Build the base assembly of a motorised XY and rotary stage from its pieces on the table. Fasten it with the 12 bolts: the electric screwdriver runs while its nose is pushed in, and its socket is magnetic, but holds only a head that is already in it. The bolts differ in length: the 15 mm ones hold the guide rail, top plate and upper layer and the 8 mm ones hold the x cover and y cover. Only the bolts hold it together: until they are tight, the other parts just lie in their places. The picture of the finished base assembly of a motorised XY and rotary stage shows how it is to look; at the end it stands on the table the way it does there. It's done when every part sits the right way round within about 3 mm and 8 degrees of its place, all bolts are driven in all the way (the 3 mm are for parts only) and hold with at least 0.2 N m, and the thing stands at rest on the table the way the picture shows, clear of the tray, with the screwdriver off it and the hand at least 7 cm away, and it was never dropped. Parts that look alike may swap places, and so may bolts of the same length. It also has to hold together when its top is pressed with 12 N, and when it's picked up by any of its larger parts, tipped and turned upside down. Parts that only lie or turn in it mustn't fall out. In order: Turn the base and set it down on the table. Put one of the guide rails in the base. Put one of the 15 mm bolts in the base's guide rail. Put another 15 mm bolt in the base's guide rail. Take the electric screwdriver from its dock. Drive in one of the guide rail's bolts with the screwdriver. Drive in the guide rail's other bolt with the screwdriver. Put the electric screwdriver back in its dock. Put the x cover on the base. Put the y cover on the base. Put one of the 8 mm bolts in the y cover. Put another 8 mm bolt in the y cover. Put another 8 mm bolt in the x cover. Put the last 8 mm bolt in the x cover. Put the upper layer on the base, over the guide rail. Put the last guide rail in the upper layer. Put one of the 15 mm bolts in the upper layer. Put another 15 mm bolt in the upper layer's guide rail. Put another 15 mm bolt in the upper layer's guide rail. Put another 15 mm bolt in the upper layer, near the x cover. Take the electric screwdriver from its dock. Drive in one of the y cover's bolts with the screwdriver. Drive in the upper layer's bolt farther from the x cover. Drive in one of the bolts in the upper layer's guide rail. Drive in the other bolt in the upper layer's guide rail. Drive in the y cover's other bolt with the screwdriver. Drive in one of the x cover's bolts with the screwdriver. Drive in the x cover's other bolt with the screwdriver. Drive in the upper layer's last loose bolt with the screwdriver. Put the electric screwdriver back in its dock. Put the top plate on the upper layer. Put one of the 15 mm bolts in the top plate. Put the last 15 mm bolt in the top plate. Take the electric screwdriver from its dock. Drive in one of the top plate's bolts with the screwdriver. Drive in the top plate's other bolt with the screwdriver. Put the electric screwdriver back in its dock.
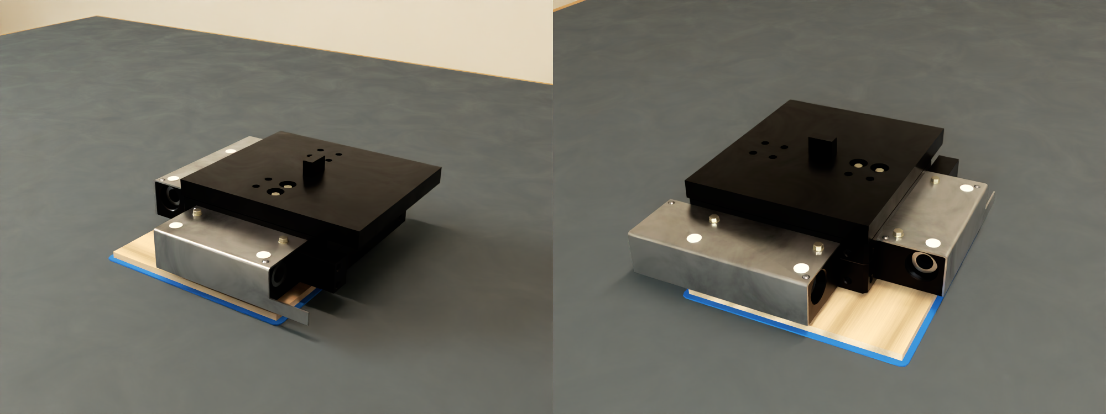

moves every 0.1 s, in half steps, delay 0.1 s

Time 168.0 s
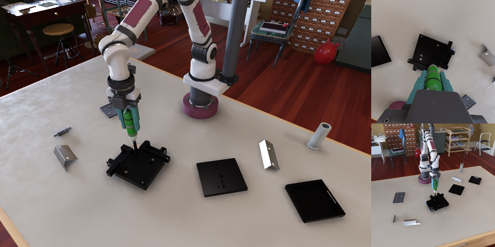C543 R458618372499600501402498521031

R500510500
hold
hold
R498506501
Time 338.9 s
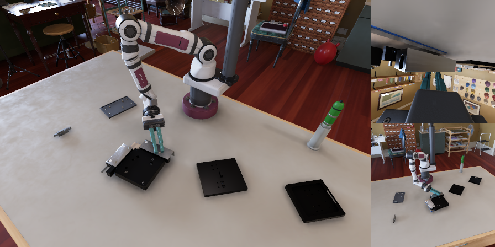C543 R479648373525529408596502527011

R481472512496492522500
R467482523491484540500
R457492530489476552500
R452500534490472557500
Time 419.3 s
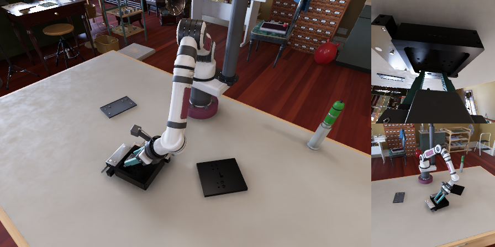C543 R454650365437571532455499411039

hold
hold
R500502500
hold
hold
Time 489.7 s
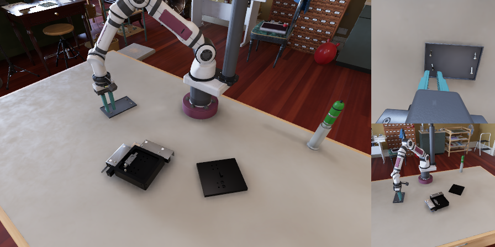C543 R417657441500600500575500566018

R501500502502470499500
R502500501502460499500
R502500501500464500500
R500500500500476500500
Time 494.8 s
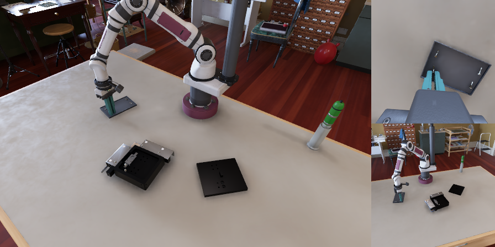C543 R418662441500600501552499586006

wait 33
R500492500
R500476500
R506460492495502497500
R514450477489504491500
R528454449480510483500
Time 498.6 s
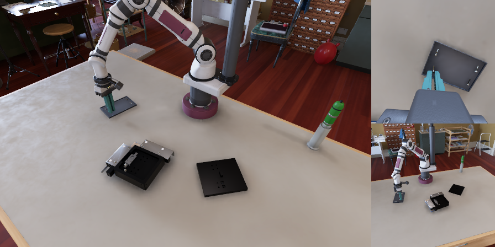C543 R418656440501600498553501585006

R544464419467516475500
R555474399457520467500
R558478390449520463500
R556480391444522461500
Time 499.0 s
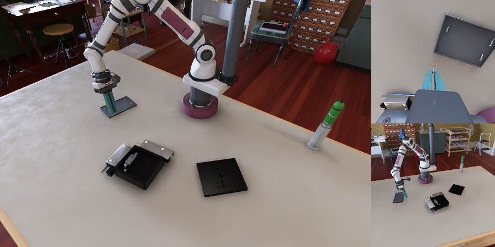C543 R428649422518595474563510577006

R553478394442524459500
R551476399443526459500
R551476401446526460500
R552476403445526458500
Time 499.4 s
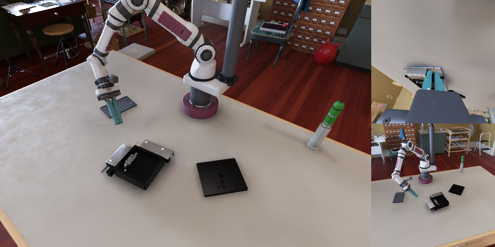C543 R441644397534565433581516557006

R550476403447528458500
R550478403452530458500
R548478406459530460500
R540488419467524468500
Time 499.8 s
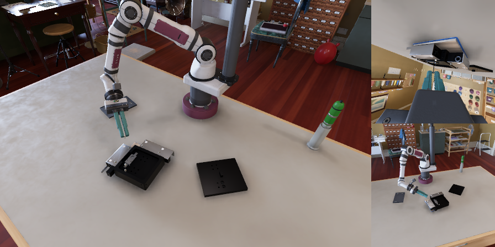C543 R450640379533532411592508537006

R528506441476518478500
R516522464486512488500
R507532483
R505530494
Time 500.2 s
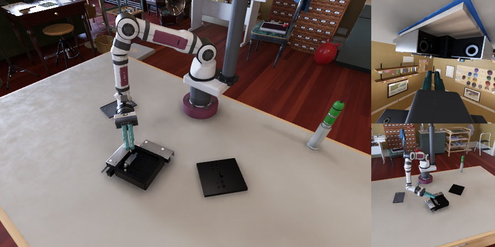C543 R456642368526514404596499526006

R502520499
R500510500
R500504500
hold
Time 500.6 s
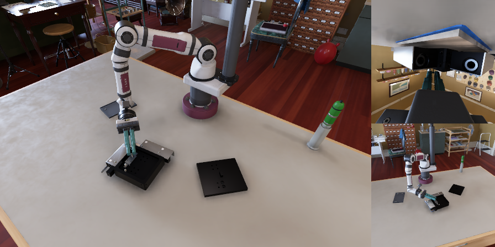C543 R456645367526514404597499526006

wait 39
R500502500
hold
hold
hold
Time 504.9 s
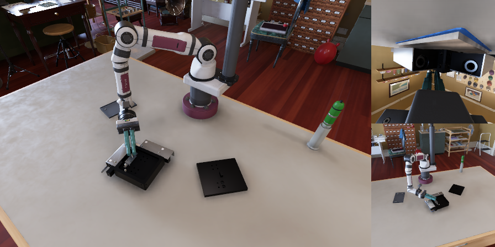C543 R456646367526514404597499526006

hold
R500502500
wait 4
R500502500
hold
hold
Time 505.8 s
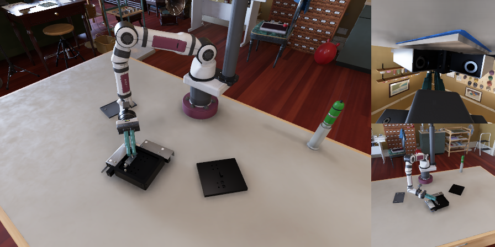C543 R456646367526514404597499526006

hold
R500502500
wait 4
R500502500
hold
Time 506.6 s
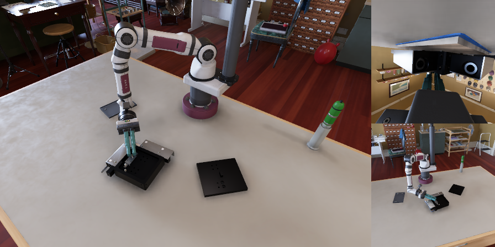C543 R456646367526514404597499526006

hold
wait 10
R500502500
hold
hold
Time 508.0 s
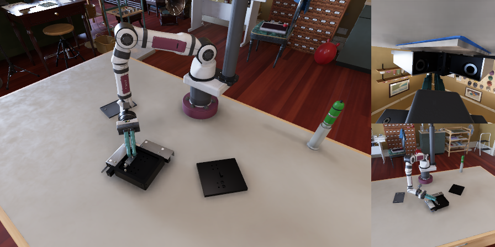C543 R456647367526514404597499526006

hold
hold
R500502500
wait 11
R500504500
R500508500500500500514
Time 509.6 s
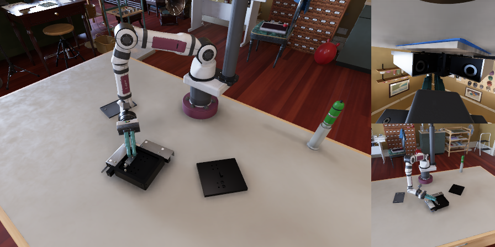C543 R456647367526514404597499526006

R500506500500500500505
hold
hold
hold
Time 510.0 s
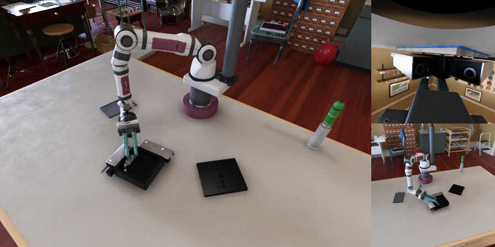C543 R456648367526514404597499526011

hold
hold
hold
hold
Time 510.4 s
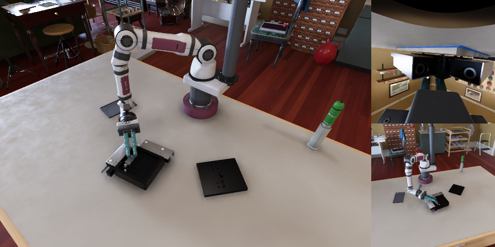C543 R456648367526514404597499526011

hold
hold
hold
hold
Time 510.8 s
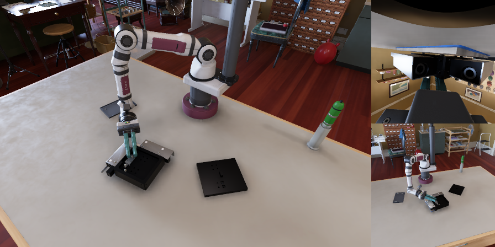C543 R456648367526514404597499526011

hold
hold
hold
hold
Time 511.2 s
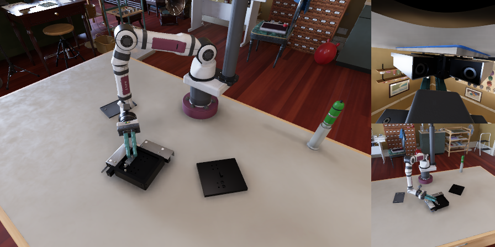C543 R456648367526514404597499526011

hold
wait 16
R500496500
R498482501
R494470508502498501507
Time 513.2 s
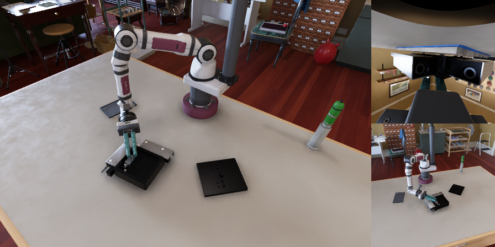C543 R456647367526514404597499526011

R479476534510494505500
R463488557516488510500
R453500577524484516500
R445508588534480523500
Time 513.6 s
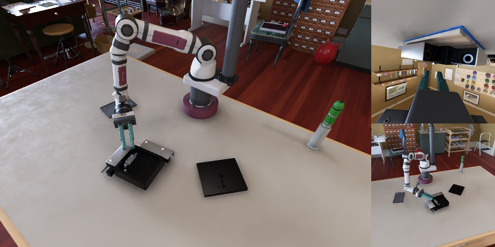C543 R450643376530524408595502532018

R443510593542480527500
R442510597547480530500
R441510600552480532500
R437510601554482534500
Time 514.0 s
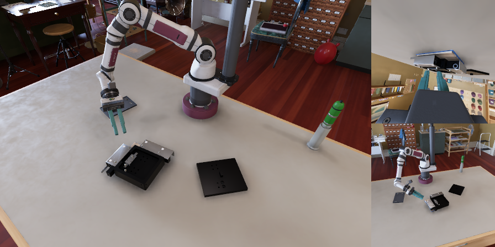C543 R439645397534556425588508546018

R435510602556486533500
R436512603558488532500
R434514606557490530500
R432514607556490531500
